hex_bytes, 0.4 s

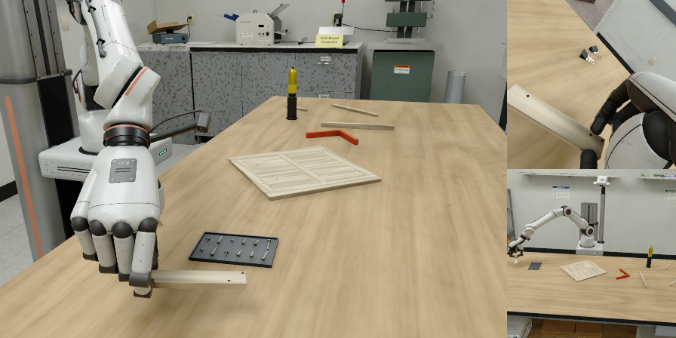R -154 356 510, 1 100 -3, 11 -3 -99, 13, tips 24 42 154, 25 89 156, 9 64 89, -14 61 79, -31 59 72. Base. Camera 1167, 0 34 94, 100 1 0

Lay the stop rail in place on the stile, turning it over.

806807771800800800FFF800800800800800800800800800800800800800800800800800800
